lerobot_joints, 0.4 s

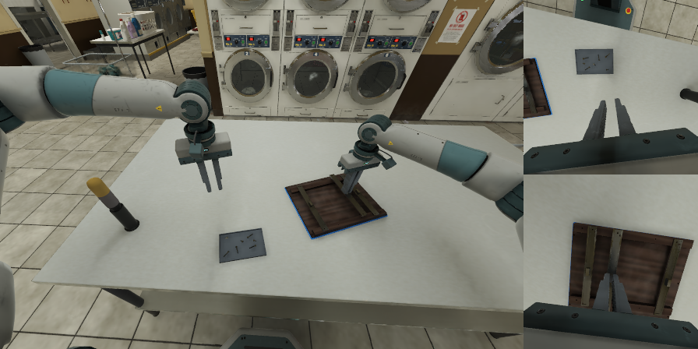R joints 76 45 -80 94 -100 91 -152, 639 -295 59, 0 0 -100, -34 94 0, 7. L joints 106 39 -104 118 -81 81 -83, 522 169 180, 0 0 -100, -34 94 0, 21. Torso joints 640. Base. Camera 138 4 609, 72 4 -70, 5 -100 0
{"right_j1.pos": 75.8, "right_j2.pos": 45.4, "right_j3.pos": -79.7, "right_j4.pos": 94.2, "right_j5.pos": -100.1, "right_j6.pos": 90.7, "right_j7.pos": -152.1, "right_grip.pos": 5, "left_j1.pos": 106.1, "left_j2.pos": 39.3, "left_j3.pos": -103.6, "left_j4.pos": 118.3, "left_j5.pos": -80.6, "left_j6.pos": 81.4, "left_j7.pos": -83.0, "left_grip.pos": 16, "t1.pos": 640.1, "forward.pos": 0.0, "left.pos": 0.0, "turn_left.pos": 0.0}

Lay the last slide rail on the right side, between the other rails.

{"right_j1.pos": 75.5, "right_j2.pos": 45.4, "right_j3.pos": -79.7, "right_j4.pos": 94.0, "right_j5.pos": -100.2, "right_j6.pos": 90.5, "right_j7.pos": -152.3, "right_grip.pos": 0, "left_j1.pos": 106.1, "left_j2.pos": 39.3, "left_j3.pos": -103.6, "left_j4.pos": 118.3, "left_j5.pos": -80.6, "left_j6.pos": 81.4, "left_j7.pos": -83.1, "left_grip.pos": 16, "t1.pos": 640.1, "forward.pos": 0.0, "left.pos": -0.1, "turn_left.pos": 0.0}
